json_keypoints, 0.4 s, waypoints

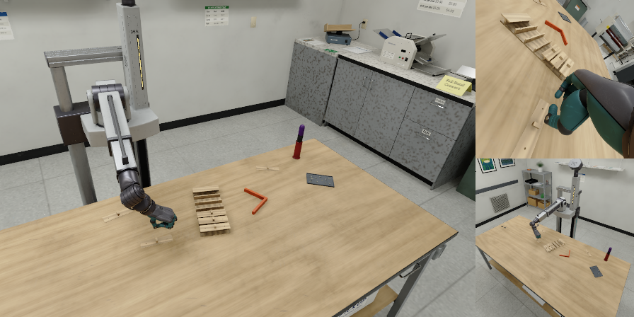R 656 24 829, -1 -3 -100, 21 98 -3, 2, tips 18 32 104, 18 63 105, 6 36 87, -9 31 78, -18 32 70. Base. Camera 1597 -279 1815, -69 47 -55, 53 85 6
{"arm": {"points": [657.1, 28.2, 948.6, 653.9, 13.6, 829.1, 658.6, 35.1, 828.3], "thumb": [17.6, 32.4, 104.2], "index": [18.2, 62.9, 104.6], "middle": [6.0, 36.0, 86.8], "ring": [-8.6, 31.2, 78.0], "little": [-17.8, 32.2, 70.3]}, "base": [0.0, 0.0, 0.000]}

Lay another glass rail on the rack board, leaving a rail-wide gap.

{"arm": {"points": [659.6, -11.1, 913.8, 657.0, -25.4, 794.2, 661.1, -3.9, 793.6], "thumb": [17.6, 32.5, 104.2], "index": [18.0, 62.6, 105.0], "middle": [5.8, 36.3, 86.3], "ring": [-8.6, 31.2, 78.2], "little": [-17.8, 31.9, 70.6]}, "base": [0.0, -0.1, 0.000]}
